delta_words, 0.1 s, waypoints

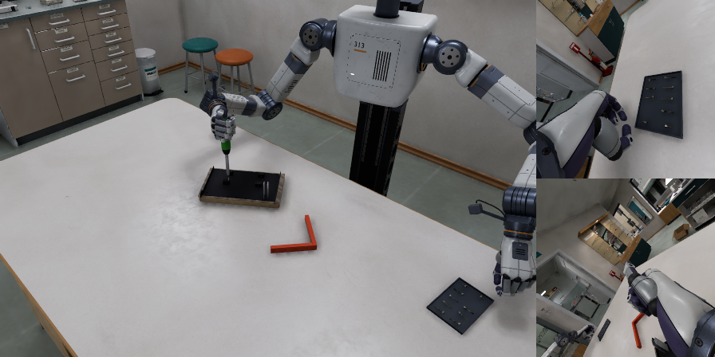R -79 589 1073, 84 2 -54, -54 -2 -84, 0, tips 54 100 78, 22 36 69, 6 34 72, -11 38 76, -29 47 79. L 564 810 653, 0 100 0, 22 0 97, 1, tips 18 -35 106, 18 -59 108, 6 -44 74, -10 -40 66, -21 -39 60. Base. Camera 856, 0 59 81, 100 0 0

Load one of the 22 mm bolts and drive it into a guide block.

R away 1 tipaway 0t500500500i500501498m500502496r500501497l500501499 L right 0 close 1t500500500i500500500m500500499r500500500l500500500 B500499500
